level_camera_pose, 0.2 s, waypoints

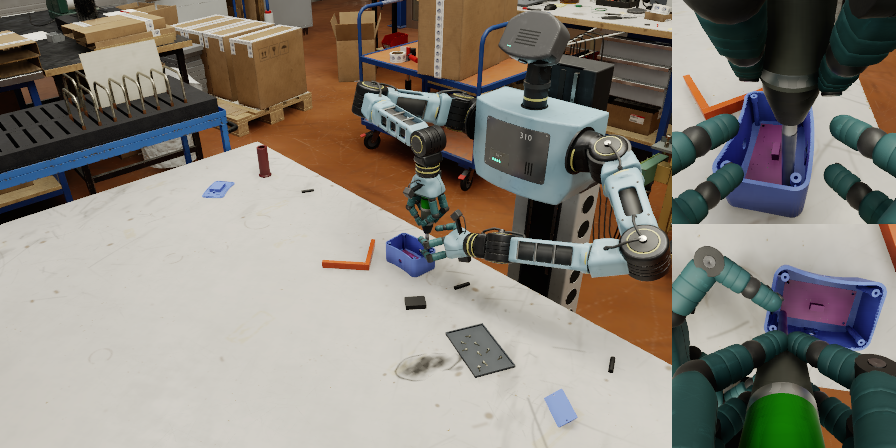R 191 778 1316, 1 100 0, -74 1 68, 0, tips 20 -5 126, 19 8 128, -19 11 129, -19 -13 130. L 197 836 1307, -66 30 69, 73 0 69, 53, tips 19 35 118, 19 -35 118, -19 -35 118, -19 35 118. Base. Camera 929, -3 51 86, 100 6 0
R548695579501600500426501568000t500500500i500500500m500500500r500500500 L549709577434530569573500569053t500500500i500500500m500500500r500500500 B500500500

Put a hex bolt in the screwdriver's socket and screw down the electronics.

R548694578501600500426501568000t498513492i500470478m500469478r500535476 L549709577434530569573500569054m500499500
